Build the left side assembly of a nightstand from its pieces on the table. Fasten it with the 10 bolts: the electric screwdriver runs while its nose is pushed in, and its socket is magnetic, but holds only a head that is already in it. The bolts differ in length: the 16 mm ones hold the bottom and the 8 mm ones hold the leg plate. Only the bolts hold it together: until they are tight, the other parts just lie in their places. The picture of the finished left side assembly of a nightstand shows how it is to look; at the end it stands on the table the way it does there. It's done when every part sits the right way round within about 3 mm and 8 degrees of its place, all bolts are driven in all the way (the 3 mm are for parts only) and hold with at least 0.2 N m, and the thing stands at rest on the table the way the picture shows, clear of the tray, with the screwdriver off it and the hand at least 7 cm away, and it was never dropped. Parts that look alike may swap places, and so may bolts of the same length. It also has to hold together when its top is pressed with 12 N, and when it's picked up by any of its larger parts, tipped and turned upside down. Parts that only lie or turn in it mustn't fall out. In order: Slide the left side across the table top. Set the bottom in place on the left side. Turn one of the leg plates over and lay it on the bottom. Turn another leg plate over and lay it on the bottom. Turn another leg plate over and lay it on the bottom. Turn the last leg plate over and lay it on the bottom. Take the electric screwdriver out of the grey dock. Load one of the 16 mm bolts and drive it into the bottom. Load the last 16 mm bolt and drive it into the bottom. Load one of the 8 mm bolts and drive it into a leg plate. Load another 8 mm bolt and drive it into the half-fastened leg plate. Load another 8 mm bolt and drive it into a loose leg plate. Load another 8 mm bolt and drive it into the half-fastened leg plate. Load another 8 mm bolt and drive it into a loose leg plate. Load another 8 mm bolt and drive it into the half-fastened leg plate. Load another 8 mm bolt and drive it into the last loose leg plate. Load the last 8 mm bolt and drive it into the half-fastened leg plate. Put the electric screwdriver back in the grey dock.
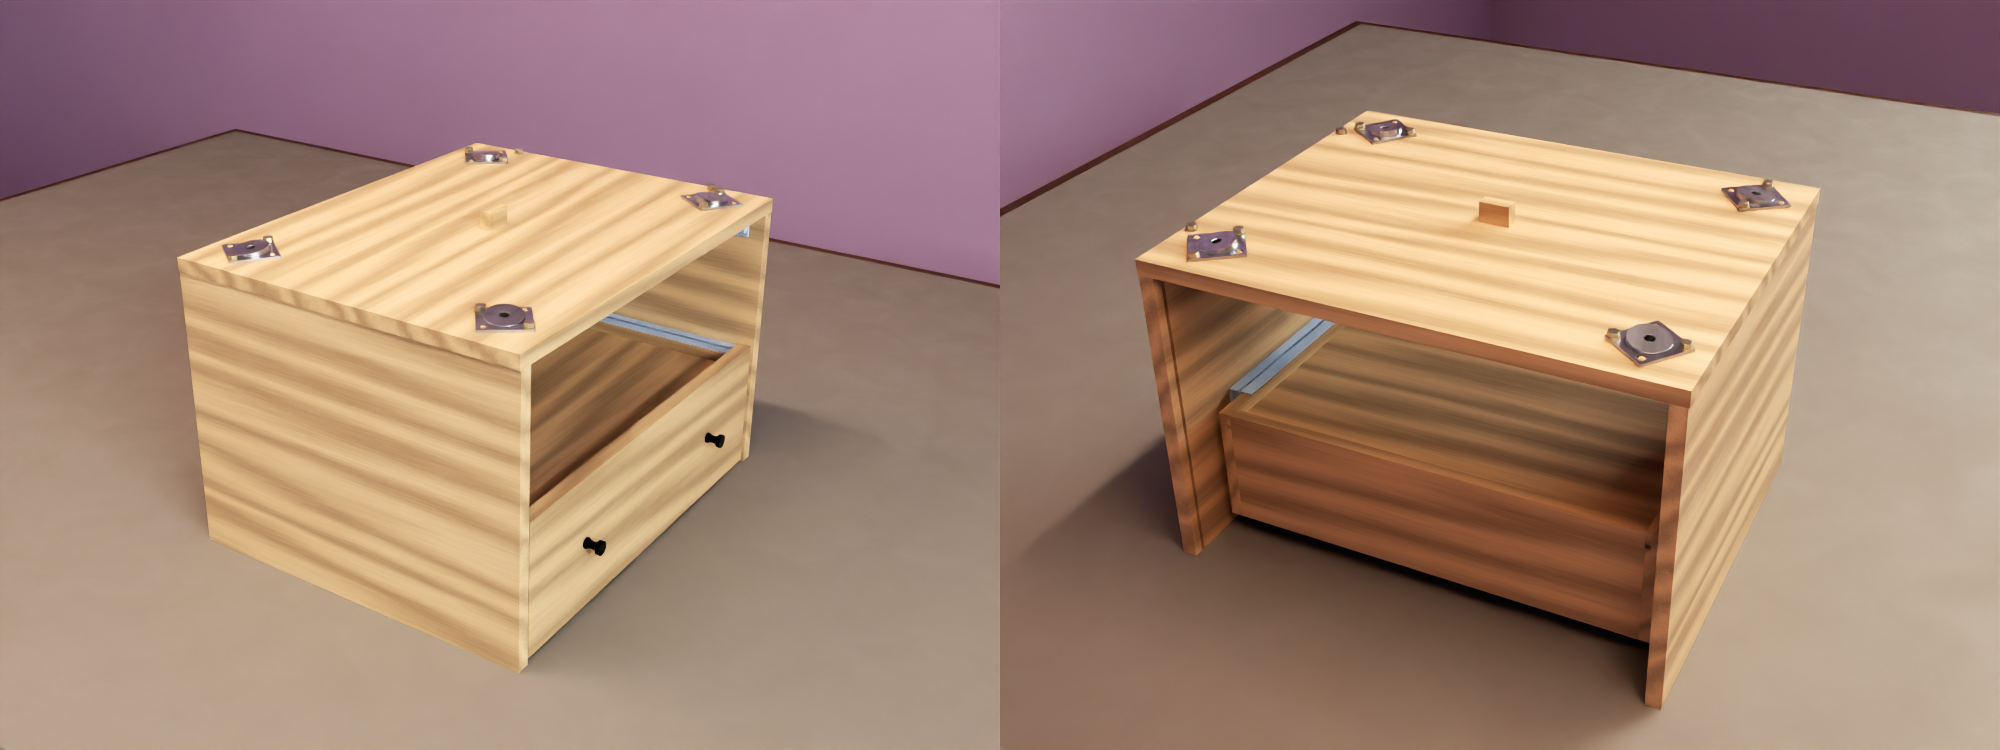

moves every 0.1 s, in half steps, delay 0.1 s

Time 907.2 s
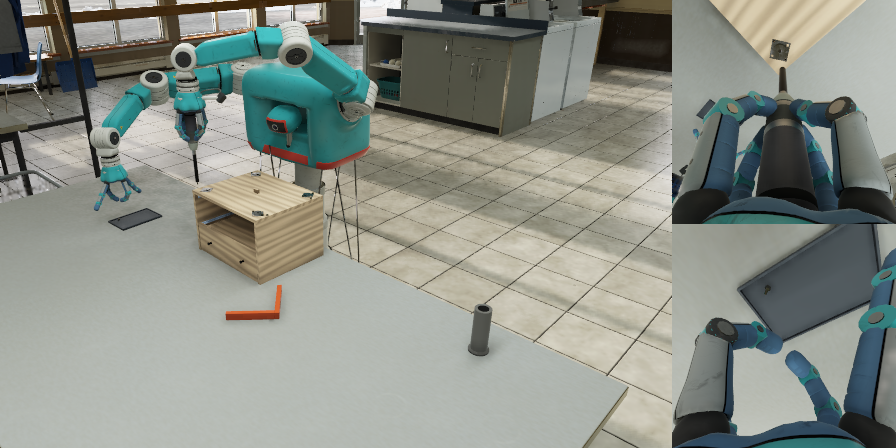C525 R320685691506600497591494459009t500489611i590500614m500511611r404500608e343605756 L399615643499600499576500435022t500515622i517500622m500480622r481500622e471554657

R494526499502494506500 L501504502t499477485i464501472m497534475r537501471
R497510499 Lt499477485i464501472m497534475r537501471
Lt499477485i464501472m497534475r537501471
Lt499477485i464501472m497534475r537501471
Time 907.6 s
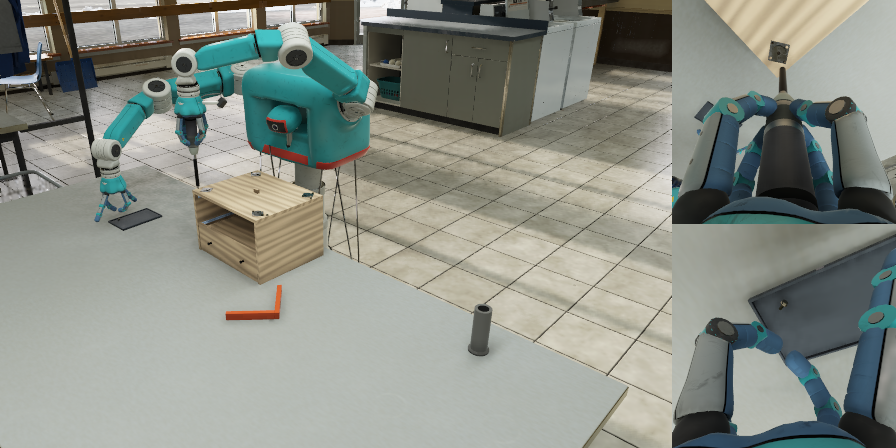C525 R318692690500600500594500466009t500489611i590500614m500511611r404500608e345610751 L399617643499600499576500435022t500515622i517500622m500480622r481500622e471555656

R504496502500500500500 Lt499477485i464501472m497534475r537501471
Lt499477485i464501472m497534475r537501471
R501496502 Lt499477485i464501472m497534475r537501471
Lt499477485i464501472m497534475r537501471
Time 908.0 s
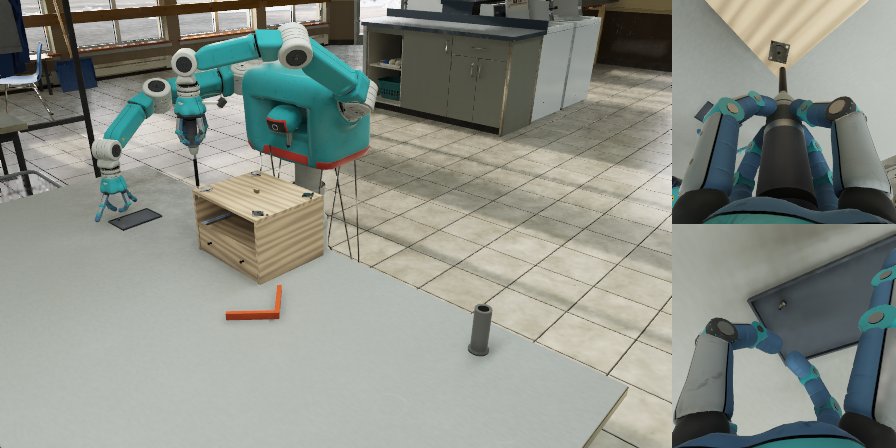C525 R318692690500600500594500466009t500489611i590500614m500511611r404500608e345610751 L399617643499600499576500435022t500515622i517500622m500480622r481500622e471555656

Lt499477485i464501472m497534475r537501471
Lt499477485i464501472m497534475r537501471
Lt499477485i464501472m497534475r537501471
Lt499477485i464501472m497534475r537501471
Lt499477485i464501472m497534475r537501471
Lt499477485i464501472m497534475r537501471
Lt499477485i464501472m497534475r537501471
Lt499477485i464501472m497534475r537501471
Lt499477485i464501472m497534475r537501471
L504496499t499477485i464501472m497534475r537501471
L509496499t499477485i464501472m497534475r537501471
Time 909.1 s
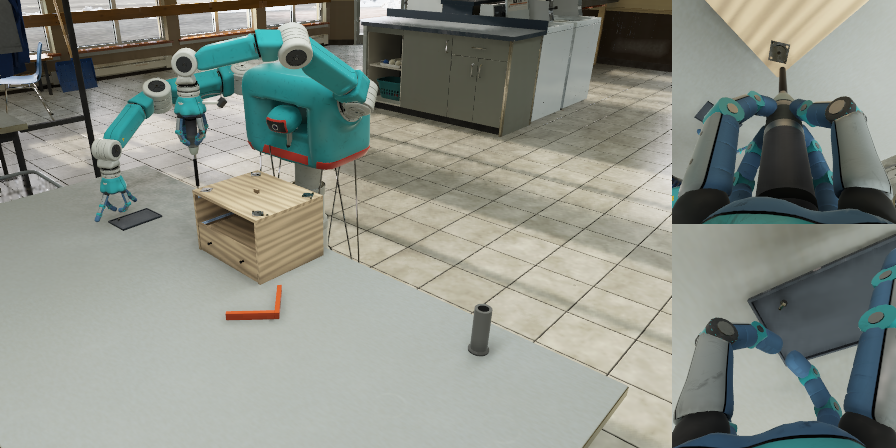C525 R318692690500600500594500466009t500489611i590500614m500511611r404500608e345610751 L399617643499600499576500435022t500515622i517500622m500480622r481500622e471555656

L512498500t499477485i464501472m497534475r537501471
L512498500t499477485i464501472m497534475r537501471
L510498501t499477485i464501472m497534475r537501471
L506496501t499477485i464501472m497534475r537501471
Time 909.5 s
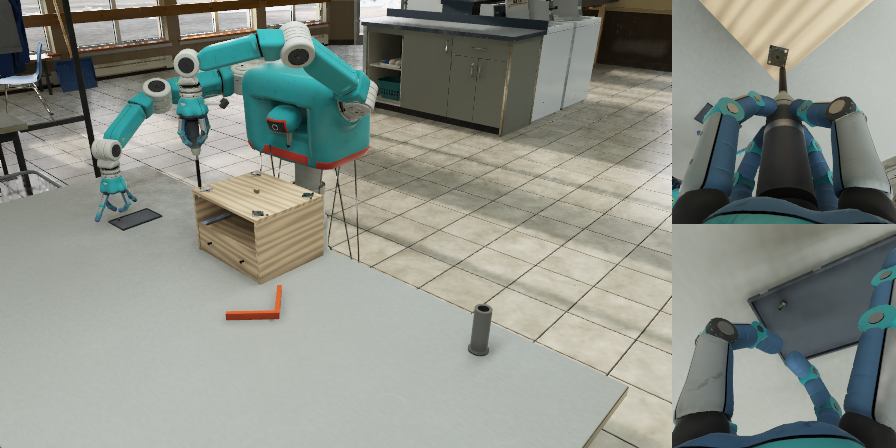C525 R318692690500600500594500466009t500489611i590500614m500511611r404500608e345610751 L401617643499600499576500435022t500515622i517500622m500480622r481500622e473554655

L503496501t499477485i464501472m497534475r537501471
L501498502t499477485i464501472m497534475r537501471
L501500502t499477485i464501472m497534475r537501471
L501500502t499477485i464501472m497534475r537501471
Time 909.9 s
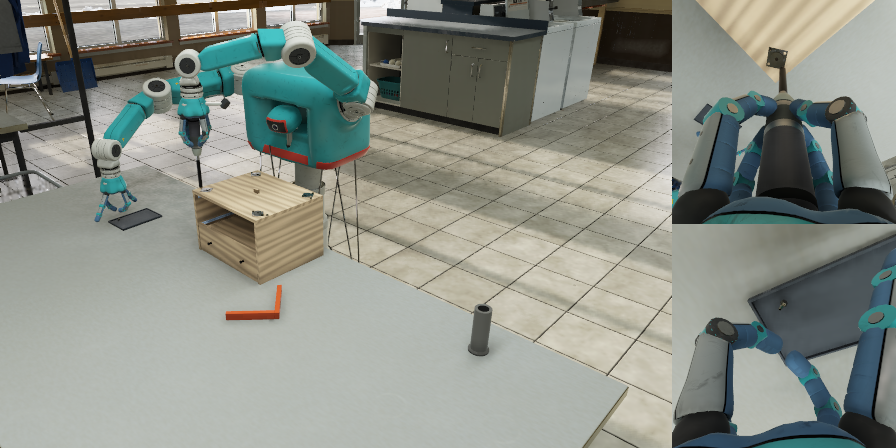C525 R318692690500600500594500466009t500489611i590500614m500511611r404500608e345610751 L402618642499600499576500435022t500515622i517500622m500480622r481500622e473554655

L501500502t499477485i464501472m497534475r537501471
L503500501t499477485i464501472m497534475r537501471
L503500501t499477485i464501472m497534475r537501471
Lt499477485i464501472m497534475r537501471
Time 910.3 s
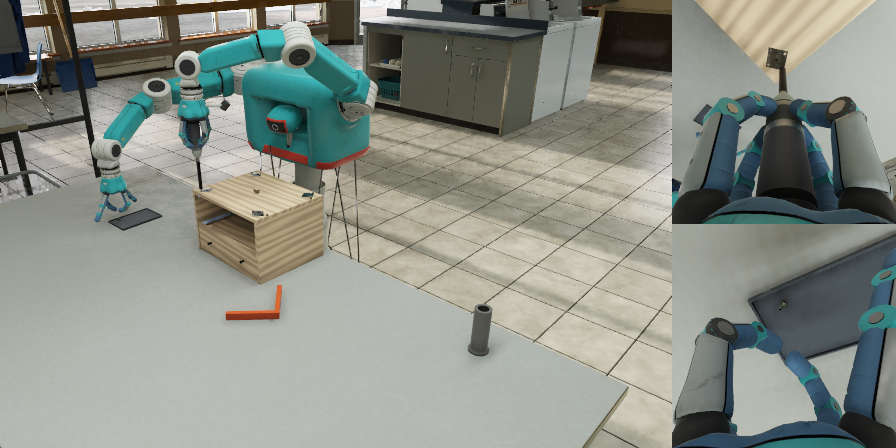C525 R318692690500600500594500466009t500489611i590500614m500511611r404500608e345610751 L402619642499600499576500435022t500515622i517500622m500480622r481500622e473554655

L501498502t499477485i464501472m497534475r537501471
Lt499477485i464501472m497534475r537501471
Lt499477485i464501472m497534475r537501471
Lt499477485i464501472m497534475r537501471
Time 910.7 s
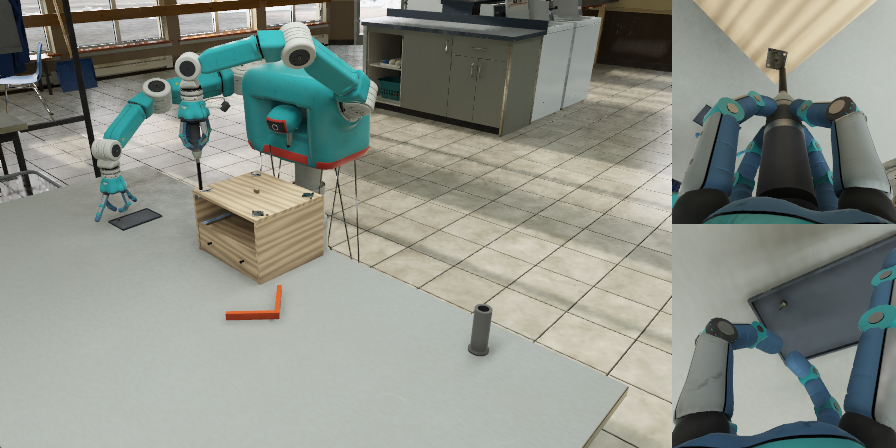C525 R318692690500600500594500466009t500489611i590500614m500511611r404500608e345610751 L402619642499600499576500435022t500515622i517500622m500480622r481500622e473554655

Lt499477485i464501472m497534475r537501471
Lt499477485i464501472m497534475r537501471
Lt499477485i464501472m497534475r537501471
L502500503t499477485i464501472m497534475r537501471
L502506503t499477485i464501472m497534475r537501471
L503508501t499477485i464501472m497534475r537501471
L503512501499500498500t499477485i464501472m497534475r537501471
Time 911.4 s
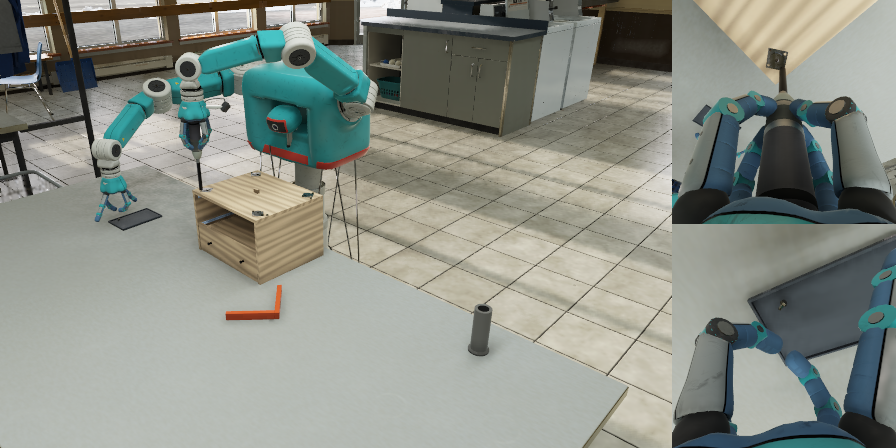C525 R318692691500600500594500466009t500489611i590500614m500511611r404500608e345610751 L402620642499600499576500435022t500515622i517500622m500480622r481500622e473554655

Lt499477485i464501472m497534475r537501471
Lt499477485i464501472m497534475r537501471
Lt499477485i464501472m497534475r537501471
Lt499477485i464501472m497534475r537501471
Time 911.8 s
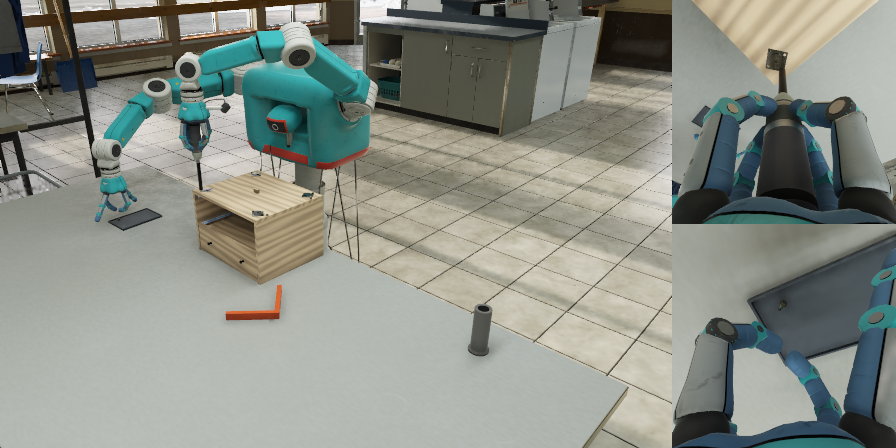C525 R318692691500600500594500466009t500489611i590500614m500511611r404500608e345610751 L402620642499600498576500435022t500515622i517500622m500480622r481500622e473554655

Lt499477485i464501472m497534475r537501471
L502508499t499477485i464501472m497534475r537501471
L502510499t499477485i464501472m497534475r537501471
Lt499477485i464501472m497534475r537501471
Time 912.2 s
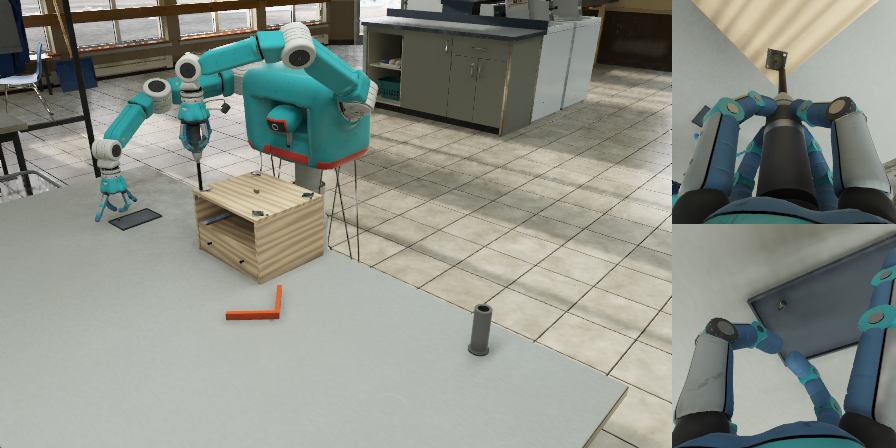C525 R318692691500600500594500466009t500489611i590500614m500511611r404500608e345610751 L402621642499600498576500435022t500515622i517500622m500480622r481500622e473555655

L503508501t499477485i464501472m497534475r537501471
L503508501t499477485i464501472m497534475r537501471
Lt499477485i464501472m497534475r537501471
L503510501t499477485i464501472m497534475r537501471
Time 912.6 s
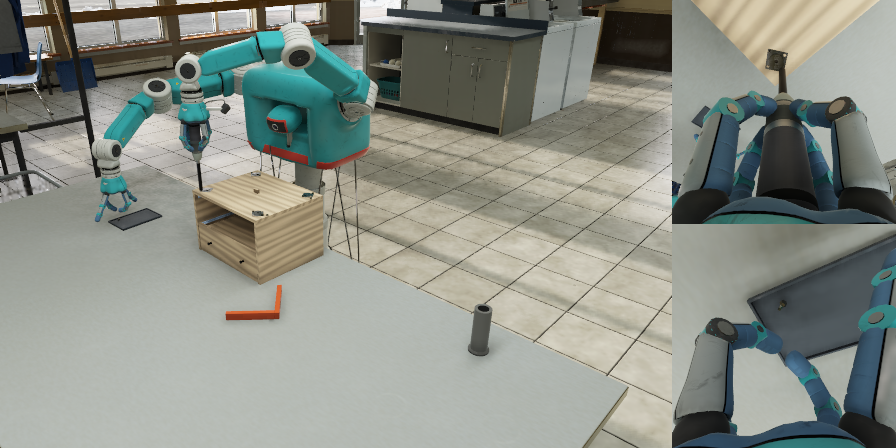C525 R318692691500600500594500466009t500489611i590500614m500511611r404500608e345610751 L402621642499600498576500435022t500515622i517500622m500480622r481500622e473555655

Lt499477485i464501472m497534475r537501471
Lt499477485i464501472m497534475r537501471
Lt499477485i464501472m497534475r537501471
Lt499477485i464501472m497534475r537501471
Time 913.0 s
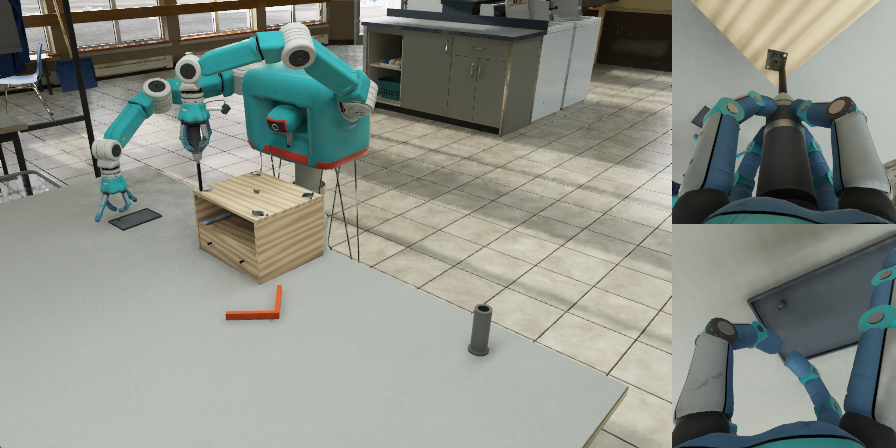C525 R318692691500600500594500466009t500489611i590500614m500511611r404500608e345610751 L402621642499600498576500435022t500515622i517500622m500480622r481500622e473555655

L502510499t499477485i464501472m497534475r537501471
Lt499477485i464501472m497534475r537501471
R498500501500494500500 Lt499477485i464501472m497534475r537501471
R498504504500482500500 Lt499477485i464501472m497534475r537501471
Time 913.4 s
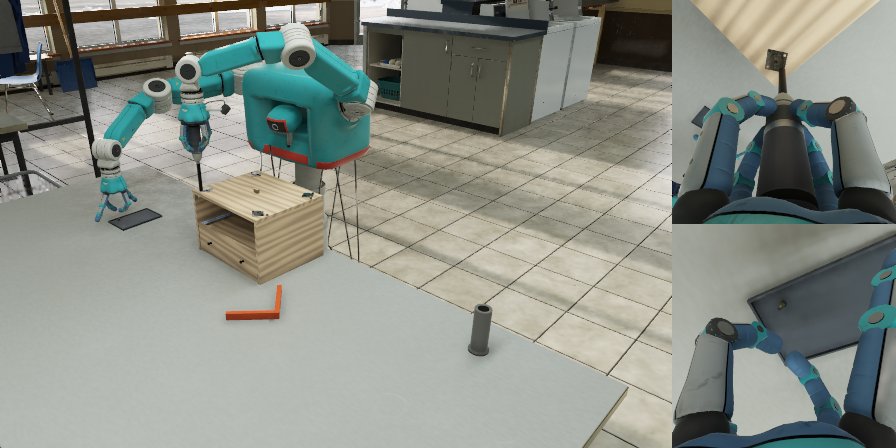C525 R318692691500600500594500466009t500489611i590500614m500511611r404500608e345610751 L402621642499600498576500435022t500515622i517500622m500480622r481500622e473555654

R495512508500464500500 Lt499477485i464501472m497534475r537501471
R492520513500446500500 L503510501t499477485i464501472m497534475r537501471
R491526515500438500500 Lt499477485i464501472m497535475r536501472
R493526514500442500500 Lt499477485i464501472m497535475r536501472
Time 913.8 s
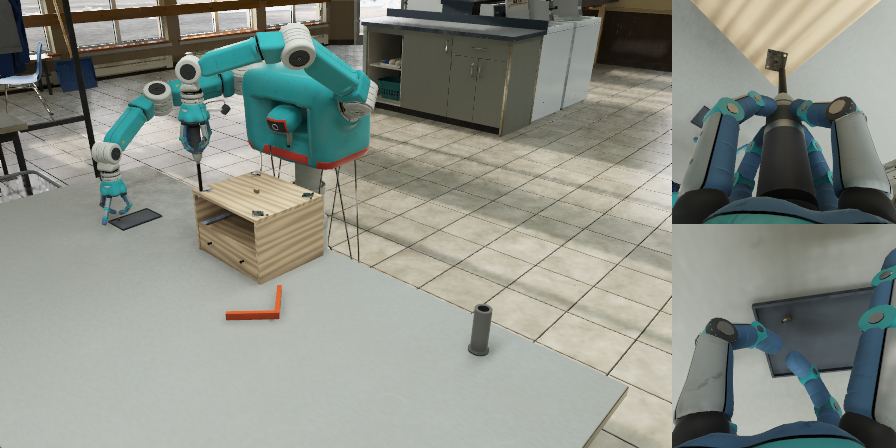C525 R317695692500600500600500491009t500489611i590500614m500511611r404500608e345613752 L402622642499600498576500435022t500515622i517500622m500480622r481500622e473555654

R494522509500456500500 Lt499477485i464501472m497534475r537501471
R498520504500476500500 Lt499477485i464501472m497534475r537501471
R500516500 Lt499477485i464501472m497535475r537501471
R501512502500498500500 Lt499477485i464501472m497535475r536501472
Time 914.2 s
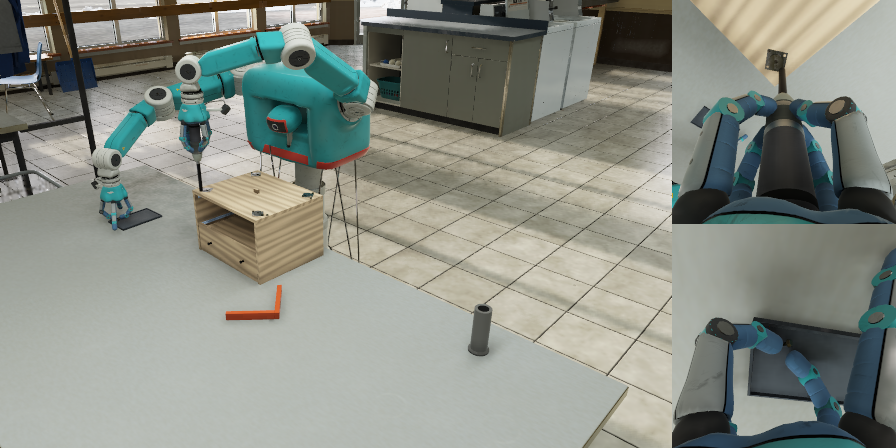C525 R316702694500600500597500524009t500489611i590500614m500511611r404500608e346617752 L402622642499600498576500435022t500515622i517500622m500480622r481500622e473555654

R501506502 Lt499477485i464501472m497535475r536501472
R500502500 Lt499477485i464501472m497535475r537501471
R500502500 Lt499477485i464501472m497535475r537501471
Lt499477485i464501472m497535475r537501472
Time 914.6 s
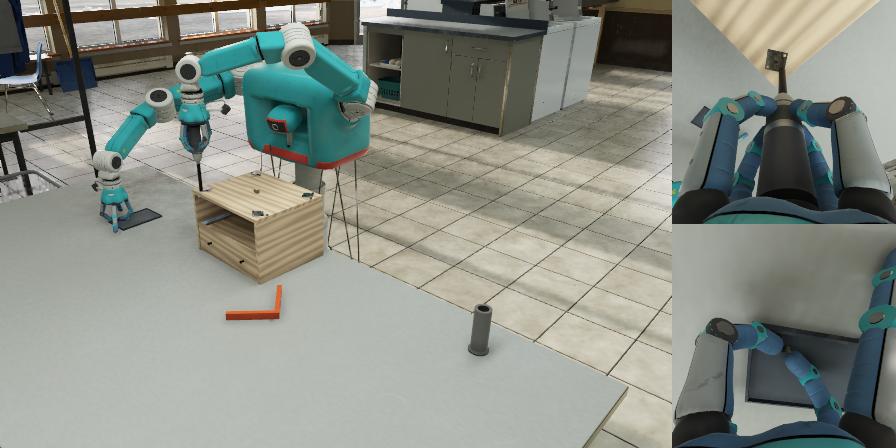C525 R315703694500600500597500525008t500489610i590500614m500511611r404500608e346618752 L402622642499600498576500435022t500515622i517500622m500480622r481500622e473555654

Rt500499501 L502512499t499477485i464501472m497535475r536501472
Lt499477485i464501472m497535475r536501472
R500502500500500500500 Lt499477485i464501472m497534475r537501471
Rm500500501 Lt499477485i464501472m497535475r537501471
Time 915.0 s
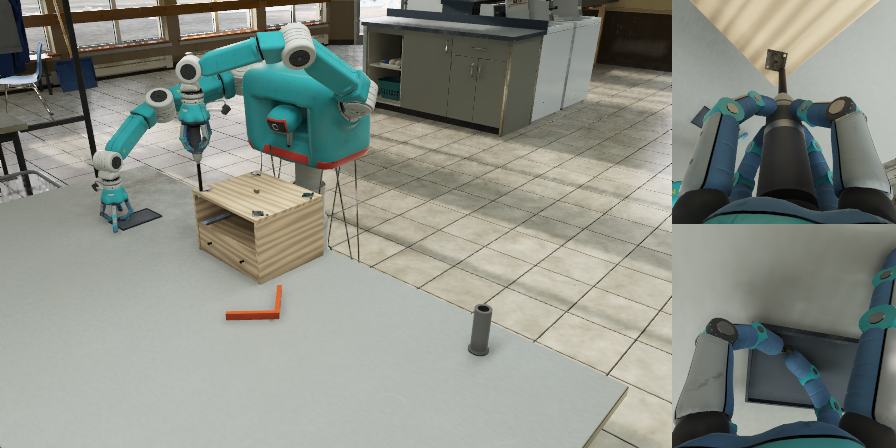C525 R315703694500600500597500525008t500489610i590500614m500511611r404500608e346619752 L402622642499600498576500435022t500515622i517500622m500480622r481500622e473555654

Rt500500501i506500494m500499501 Lt499477485i464501472m497535475r537501471
Rt500504501m500496501 Lt499477485i464501472m497535475r536501472
Rm500496501 Lt499477485i464501472m497535475r536501472
Rt500504500m500496500 Lt499477485i464501472m497535475r537501471
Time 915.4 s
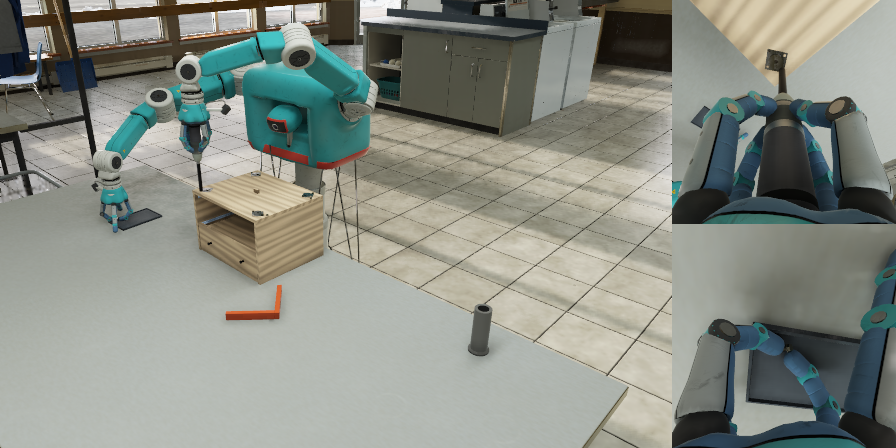C525 R315703694500600500597500525003t500492611i592500612m500509611r404500608e346619752 L402622642499600498576500435022t500515622i517500622m500480622r481500622e473555654

Rt500501500m500499500 Lt499477485i464501472m497535475r537501471
Ri504500497r501500501 Lt499477485i464501472m497535475r537501471
Ri503500497 Lt499477485i464501472m497535475
Ri502500498 Lt499477485i464501472m497535475
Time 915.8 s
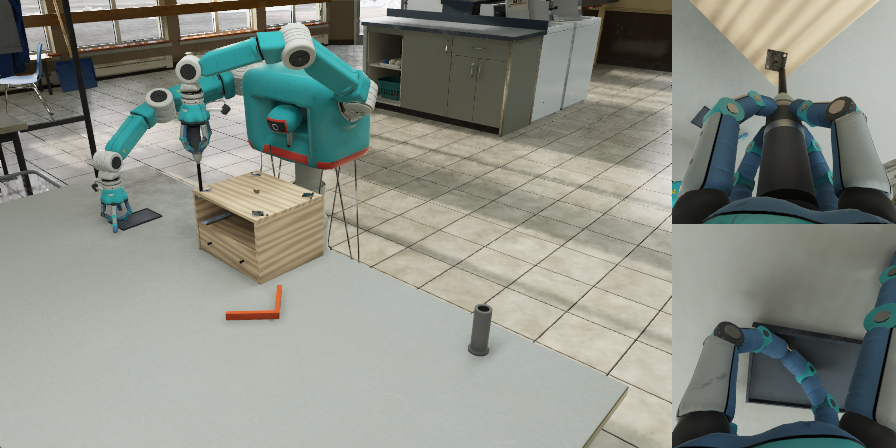C525 R315703694500600500597500525000t500494610i594500611m500506610r404500609e346619752 L402622642499600498576500435022t500515622i517500622m500480622r481500622e473555654

Rr501500501 Lt499477485i464501472m497535475
Ri499500501m500499500 Lt499477485i464501472m497535475
Rt500502499i497500503m500496498r502500502 Lt499477485i464501472m497535475
Rt500503498i495500504m500495497r504500503 Lt499477485i464501472m497535475
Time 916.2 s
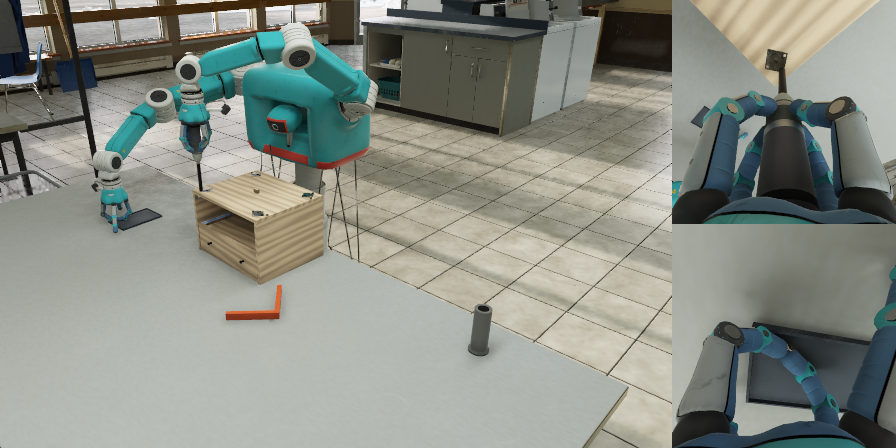C525 R315703694500600500597500525000t500494610i594500610m500506610r405500610e346619752 L402622642499600498576500435022t500515622i517500622m500480622r481500622e473555654

Ri495500504r504500504 Lt499477485i464501472m497535475
Ri496500503r504500503 Lt499477485i464501472m497535475
R501498502t500503498i495500504m500495497r505500504 Lt499477485i464501472m497535475
R501492502i494500504 Lt499477485i464501472m497535475
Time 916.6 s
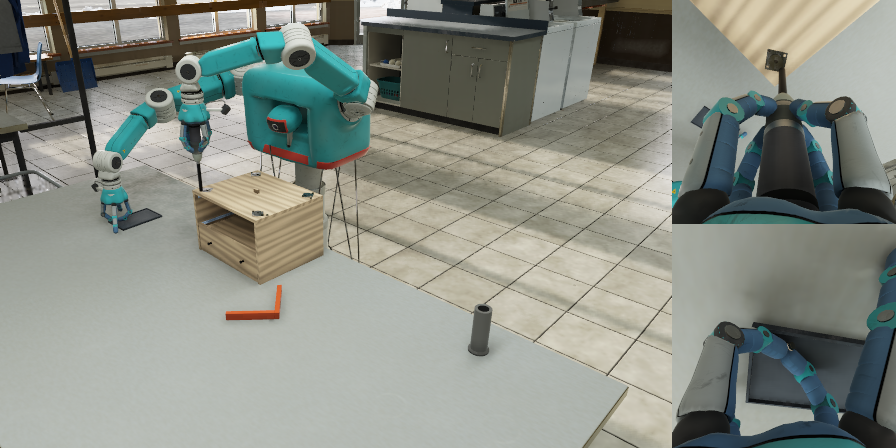C525 R315703694500600500597500525000t500494610i590500614m500506610r410500614e346619752 L402622642499600498576500435022t500515622i517500622m500480622r481500622e473555654

R501482502r504500503 Lt499477485i464501472m497535475
R501474502t500504498m500494496 Lt499477485m497535475
R500472500i496500503 L503510501t499477485m497535475
R500476500i495500503r502500501 Lt499477485m497535475
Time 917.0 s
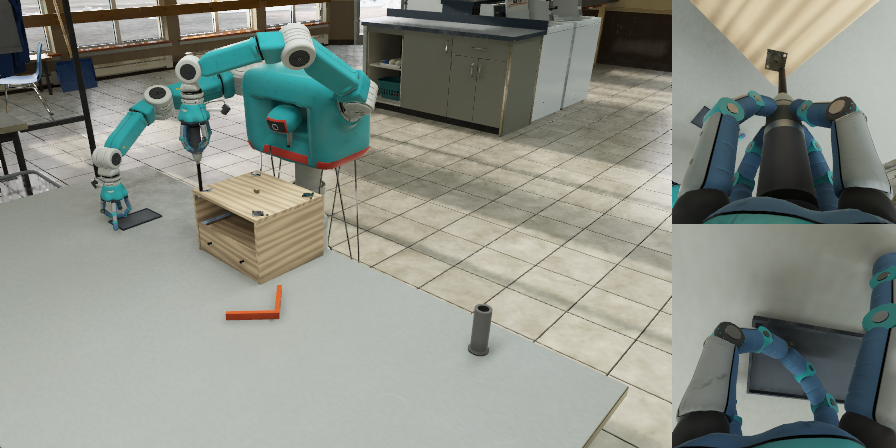C525 R316700695500600500597500525000t500495610i584500618m500506610r414500617e345616753 L402622642499600498576500435022t500515622i517500622m500480622r481500622e473555654

R500484500i497500502 Lt499477485m497535475
Ri500500499 Lt499477485m497535475
Ri500500499r503500501 Lt499477485m497535475
Ri499500500r504500502 Lt499477485m497535475
